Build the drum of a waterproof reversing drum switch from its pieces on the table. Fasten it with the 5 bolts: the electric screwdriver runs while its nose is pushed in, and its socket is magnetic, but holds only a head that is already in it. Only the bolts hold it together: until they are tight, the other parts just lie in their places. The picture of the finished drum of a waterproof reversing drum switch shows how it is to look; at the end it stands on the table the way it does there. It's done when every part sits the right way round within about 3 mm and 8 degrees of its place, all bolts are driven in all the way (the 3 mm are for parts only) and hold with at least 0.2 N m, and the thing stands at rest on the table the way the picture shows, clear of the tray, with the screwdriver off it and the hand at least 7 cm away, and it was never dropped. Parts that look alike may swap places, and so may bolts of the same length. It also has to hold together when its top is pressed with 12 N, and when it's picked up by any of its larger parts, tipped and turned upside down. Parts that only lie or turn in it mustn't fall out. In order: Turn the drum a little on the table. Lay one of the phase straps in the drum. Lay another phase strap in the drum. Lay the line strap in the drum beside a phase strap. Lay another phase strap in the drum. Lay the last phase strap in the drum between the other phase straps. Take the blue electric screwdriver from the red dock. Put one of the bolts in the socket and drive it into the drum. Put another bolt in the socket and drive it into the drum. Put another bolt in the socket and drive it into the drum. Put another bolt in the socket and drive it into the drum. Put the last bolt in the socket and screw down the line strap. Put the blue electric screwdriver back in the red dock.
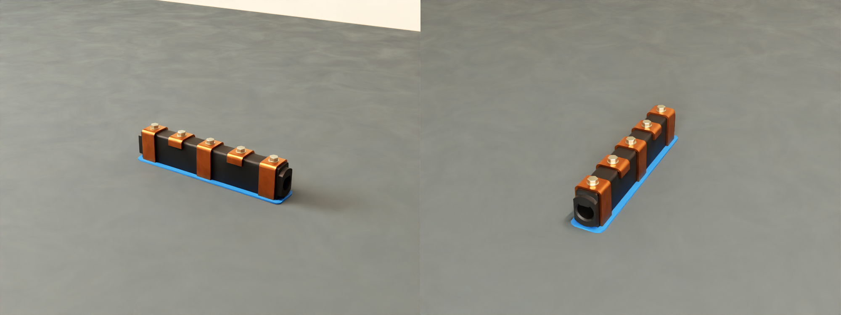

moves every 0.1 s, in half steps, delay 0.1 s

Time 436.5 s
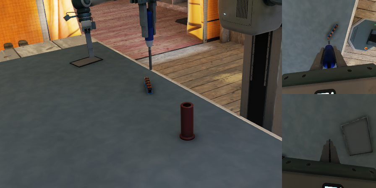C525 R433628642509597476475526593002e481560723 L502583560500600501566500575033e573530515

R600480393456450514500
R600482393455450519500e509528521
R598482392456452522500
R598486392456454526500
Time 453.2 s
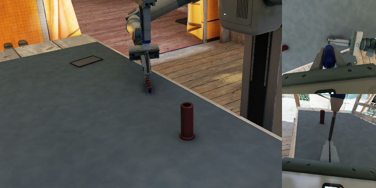C525 R499625562509535407401500490001e487599709 L499586561500600500480500598033e571529517

L504498500498604499500
L504498500498582499500
hold
L503496499500518500500
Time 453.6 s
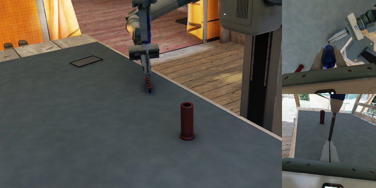C525 R500624562510535407401499490001e487599709 L499586561500600500541500591033e571532517

hold
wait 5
L504496500498500499500
hold
hold
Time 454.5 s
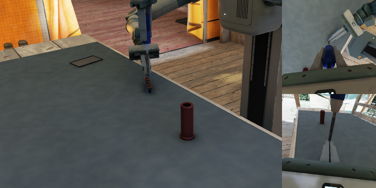C525 R499624562510535407401499490002e487599709 L499586561500600500544500590033e571532516

L503496499
hold
hold
hold
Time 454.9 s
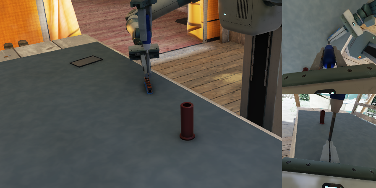C525 R500624562510535407401499490002e487599709 L499586561500600500544500590033e571532517

hold
R503498499500500500524
hold
hold
hold
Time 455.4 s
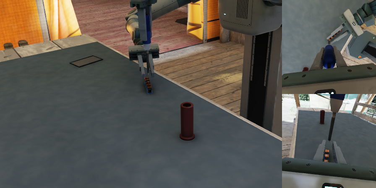C525 R499624562510535407401500490026e487599709 L499586561500600500544500590033e571532517

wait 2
R503496504
R503494511
R502490522
R502486529e498480524
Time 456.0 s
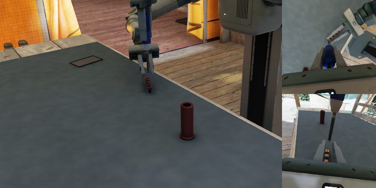C525 R499624563510535407401500490026e487599710 L499586561500600500544500590033e571532517

R501488532502500501500 L504500500
R502494530506500501500 L505512498
R502508526513500501500 L507528495
R502524522522500501500 L508544493
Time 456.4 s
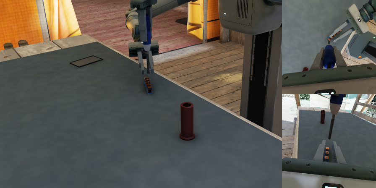C525 R499623568509537407401499490026e487596714 L499588561500600499544500590033e571532516

R502536517526500503500 L508552493
R504536509526500503500 L507548495
R505530503521500503500 L505536498
L504520500
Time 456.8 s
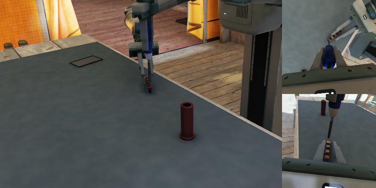C525 R499628570509549413401500490026e486593714 L500596560500600500544500590033e571537514

R503506499
hold
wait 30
R504504497 L500496504
R504512493 L495496509
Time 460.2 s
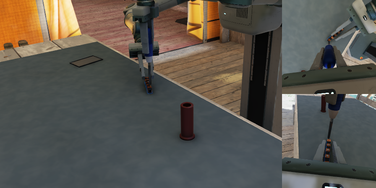C525 R499630570508553415401500490026e485592711 L500598560500600500544500590033e571539514

R505520487 L494496511
R504524484
R505524482e501512478 L501498503
R505524482 L503500499
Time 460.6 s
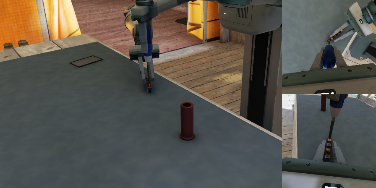C525 R499634568509553415401500490026e486595709 L499599561500600500544500590033e570539515

R504524484 L504502500
R503522486
R504516489 L504500500
L504498502
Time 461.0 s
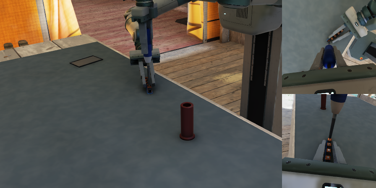C525 R500638565509553416401500490026e486597706 L499599561500600500544500590033e570539515

L502498501
L500496500
hold
L502496496
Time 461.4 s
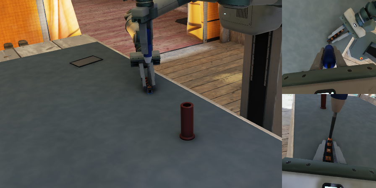C525 R500639565508553416401500490026e486597706 L499600561500600500544500590033e570539515

L504496497
L505496498
L506496501
L504498505
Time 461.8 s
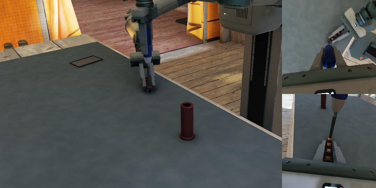C525 R500639565508553416401500490026e486597706 L499600561500600500544500590033e570539515

hold
R502498501 L502498501
hold
L501500498
